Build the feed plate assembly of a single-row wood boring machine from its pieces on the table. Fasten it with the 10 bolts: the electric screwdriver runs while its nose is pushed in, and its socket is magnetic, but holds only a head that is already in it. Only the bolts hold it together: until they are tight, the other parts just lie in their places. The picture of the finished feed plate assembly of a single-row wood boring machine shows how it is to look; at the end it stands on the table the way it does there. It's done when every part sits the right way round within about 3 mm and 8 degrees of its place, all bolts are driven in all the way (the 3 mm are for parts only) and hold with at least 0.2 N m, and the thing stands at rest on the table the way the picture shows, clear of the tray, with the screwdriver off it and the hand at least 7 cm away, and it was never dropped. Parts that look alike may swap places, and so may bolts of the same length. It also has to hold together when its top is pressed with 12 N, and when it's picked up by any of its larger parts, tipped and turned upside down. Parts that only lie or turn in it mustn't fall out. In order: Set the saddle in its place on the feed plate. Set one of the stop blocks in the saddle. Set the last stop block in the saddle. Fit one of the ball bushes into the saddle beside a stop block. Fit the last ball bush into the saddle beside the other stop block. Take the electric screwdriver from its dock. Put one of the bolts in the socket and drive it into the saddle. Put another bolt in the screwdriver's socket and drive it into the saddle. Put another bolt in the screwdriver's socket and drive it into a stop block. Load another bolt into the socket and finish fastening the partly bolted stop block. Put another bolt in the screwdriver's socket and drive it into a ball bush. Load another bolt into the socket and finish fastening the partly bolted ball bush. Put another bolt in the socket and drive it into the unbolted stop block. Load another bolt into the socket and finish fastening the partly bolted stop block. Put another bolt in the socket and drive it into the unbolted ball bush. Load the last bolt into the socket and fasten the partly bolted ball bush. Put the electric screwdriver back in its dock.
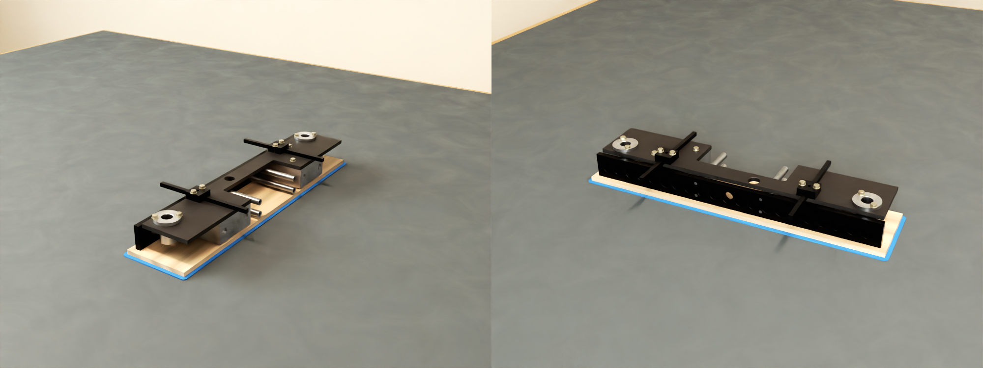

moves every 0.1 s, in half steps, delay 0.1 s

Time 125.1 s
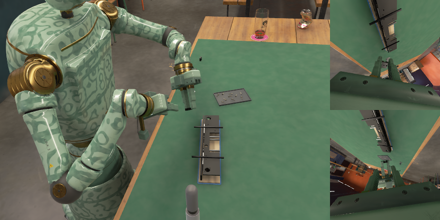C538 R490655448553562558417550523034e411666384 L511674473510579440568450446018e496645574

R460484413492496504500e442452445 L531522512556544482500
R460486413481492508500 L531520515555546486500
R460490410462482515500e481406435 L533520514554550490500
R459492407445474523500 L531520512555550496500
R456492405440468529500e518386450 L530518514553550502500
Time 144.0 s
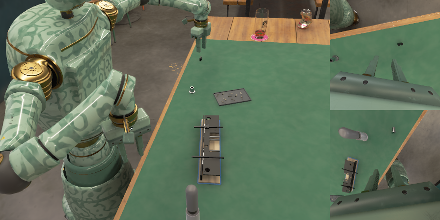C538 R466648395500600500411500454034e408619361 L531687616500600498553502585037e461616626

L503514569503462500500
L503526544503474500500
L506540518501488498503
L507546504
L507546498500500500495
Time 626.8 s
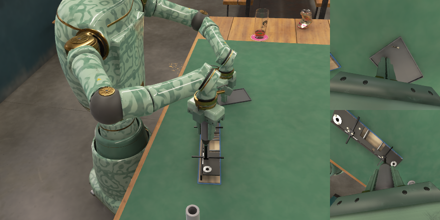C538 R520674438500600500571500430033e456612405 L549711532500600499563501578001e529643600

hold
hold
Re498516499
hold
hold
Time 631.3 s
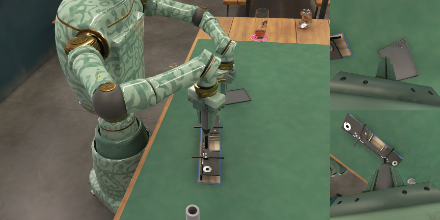C538 R521663445500600500571499429033e462607408 L547700529496598482541518589001e528641609

R521460592 L483478473458438530500
R518460595 L483478473457438534500
R517462594 L483478473457442540500
R518462592 L483478473458446545500
R518462592 L483476476460450550500
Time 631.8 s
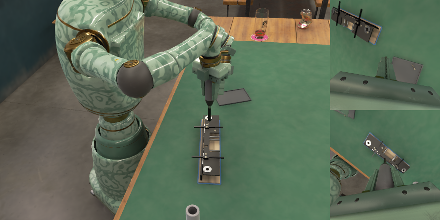C538 R527653471500600499571500429033e478598421 L543694521488580441476555580001e521649621

R518462592 L485474477461452554500
R519462593 L485474477463458558500
R520464589 L484474479462462562500
R520474580 L484474479462468565500
R517486574 L484472479464472566500
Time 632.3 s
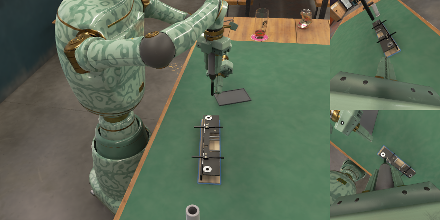C538 R532644496500600499571500429033e491589440 L539687515483546413420546539001e512658626

R515498561 L485474480465478565500
R512506551 L485474483467484563500
R509508536 L490480487474490551500
R507504523 L494486492482494532500
R501500511 L494492495490496515500
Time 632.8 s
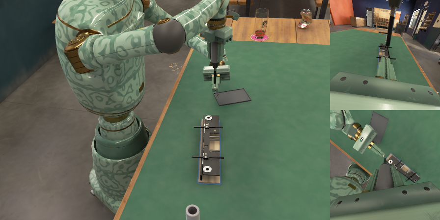C538 R536644510500600499571500429033e496589451 L536681511483510402402503517001e504667624

hold
R498498499
hold
R500498500 L500500500
hold
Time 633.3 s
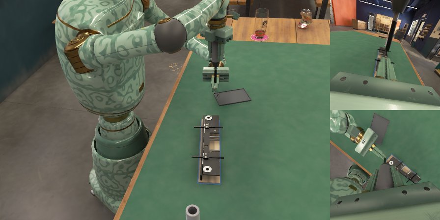C538 R536644511500600500571500429033e496590451 L535680510484507402401499516001e503668624

hold
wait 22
R496504499
R494514498
R496518499
R497514500
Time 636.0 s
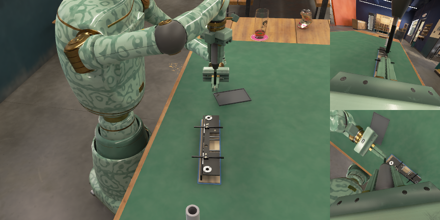C538 R536647510500600500571500429033e496591451 L535680510484507402401500516001e503668623

R497508500
R498504499
R498502499
R500502500
R499504502
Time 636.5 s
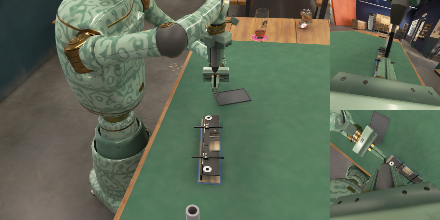C538 R536649510500600500571500429033e496593450 L535680510484507402401500516001e503668623

R499506502
R497506500
R498508499 L498494499
R498508499
R499508502
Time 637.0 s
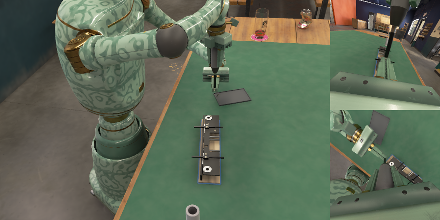C538 R536651510500600500571500430033e497593450 L535681510484508402401499516001e503668624

hold
R497504500
R498500499
R498496499
R499496502
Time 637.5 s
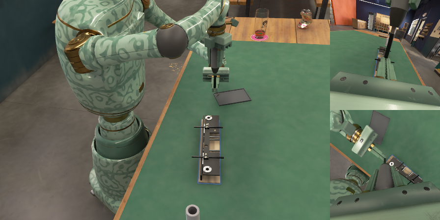C538 R536650510500600500571500430033e497593450 L535680510484507402401500516001e503668624

R499496502
hold
hold
hold
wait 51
L498498499500500500514
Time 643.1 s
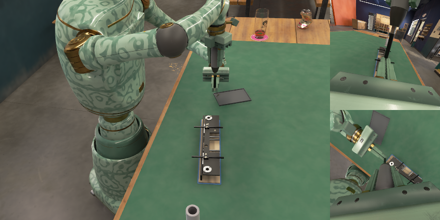C538 R536650510500600500571500430033e497593450 L535680510484507402401500516001e503668624

L498498499500500500510
hold
L499500502
hold
R498490499
R497480497 L500498503
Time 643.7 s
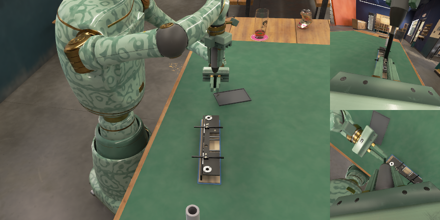C538 R536650510500600500571500430033e496593450 L535680510484507402401499516011e503668624

R494474488 L499498507
R490472474 L500498513
R488482451 L501496521503502500500
R484494431 L503494531507502498500
R483508416 L505500535522500492500
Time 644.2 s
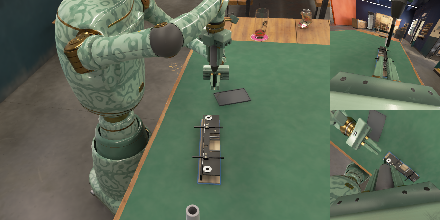C538 R533645500501600500571499429033e492590441 L536679515483509402401500517011e503666628

R484518412 L505510535541502484503
R485520411 L504520529557508474500
R484520409 L506526528568514465500
R482520408 L506526528568522455495
R484520409 L507526529563532448500
